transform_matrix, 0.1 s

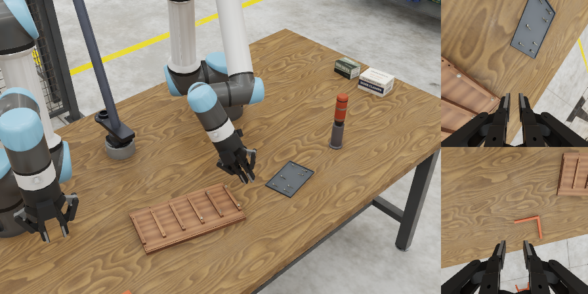R 481 -421 301, 1 0 -100, 27 96 0, 30. L 478 151 114, 42 22 -88, 70 54 47, 14. Camera 1312 -627 1140, -60 49 -63, 65 76 -2
right matrix: -0.962 0.272 0.009 0.481 0.272 0.962 -0.004 -0.421 -0.009 -0.001 -1.000 0.301; gripper: 0.030
left matrix: -0.581 0.699 0.417 0.478 0.811 0.541 0.223 0.151 -0.070 0.468 -0.881 0.114; gripper: 0.014

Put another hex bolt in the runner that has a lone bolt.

right matrix: -0.962 0.272 0.009 0.481 0.272 0.962 -0.005 -0.421 -0.010 -0.002 -1.000 0.301
left matrix: -0.383 0.798 0.466 0.480 0.923 0.323 0.206 0.173 0.014 0.509 -0.861 0.113
